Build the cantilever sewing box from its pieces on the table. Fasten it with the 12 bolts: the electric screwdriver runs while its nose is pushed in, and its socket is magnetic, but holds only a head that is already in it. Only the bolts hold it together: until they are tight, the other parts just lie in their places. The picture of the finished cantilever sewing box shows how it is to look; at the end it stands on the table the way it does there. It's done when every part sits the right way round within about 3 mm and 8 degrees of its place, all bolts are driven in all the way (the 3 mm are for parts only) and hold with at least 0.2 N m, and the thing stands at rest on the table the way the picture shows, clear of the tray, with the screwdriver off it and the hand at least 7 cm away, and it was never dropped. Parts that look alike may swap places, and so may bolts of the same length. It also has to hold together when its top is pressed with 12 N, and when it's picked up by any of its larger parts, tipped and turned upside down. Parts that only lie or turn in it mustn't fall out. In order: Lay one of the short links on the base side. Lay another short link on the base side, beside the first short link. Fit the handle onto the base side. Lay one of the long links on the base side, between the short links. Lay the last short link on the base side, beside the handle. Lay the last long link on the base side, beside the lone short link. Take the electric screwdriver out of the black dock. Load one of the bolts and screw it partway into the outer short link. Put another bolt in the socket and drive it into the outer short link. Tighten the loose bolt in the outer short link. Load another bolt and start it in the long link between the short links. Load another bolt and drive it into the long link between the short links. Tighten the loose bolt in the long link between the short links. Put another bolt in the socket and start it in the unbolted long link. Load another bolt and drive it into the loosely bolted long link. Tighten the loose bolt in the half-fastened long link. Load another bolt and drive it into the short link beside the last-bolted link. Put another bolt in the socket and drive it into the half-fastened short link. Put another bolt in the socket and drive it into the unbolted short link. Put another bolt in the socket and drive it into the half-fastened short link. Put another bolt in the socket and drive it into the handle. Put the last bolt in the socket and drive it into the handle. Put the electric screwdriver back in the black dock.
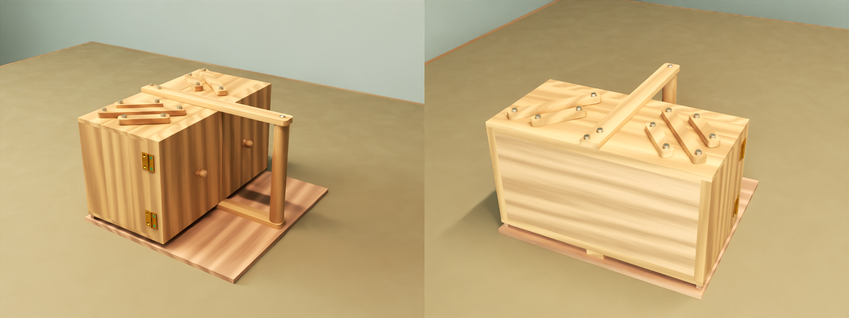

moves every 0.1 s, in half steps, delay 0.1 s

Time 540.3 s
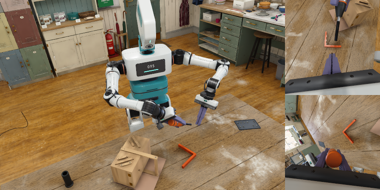C532 R541705491565570530424560525037e444673522 L566727514466589471425492565002e625675599

L478492490489522497500
L486494494493514498500
L492498497496508498500
hold
hold
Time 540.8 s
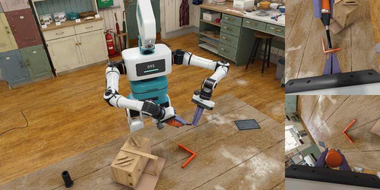C532 R541705491565570530424560525037e444673522 L562725512464588470436500577002e624675597

hold
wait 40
L500498500
L496494493
L491488487
L489488488
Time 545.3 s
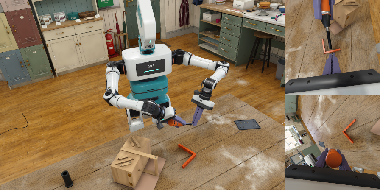C532 R541705491565570530424560525037e444673522 L561724510464588470436500577002e623675596

L491488490
L493488493
L493490495
L493494495
L495494494
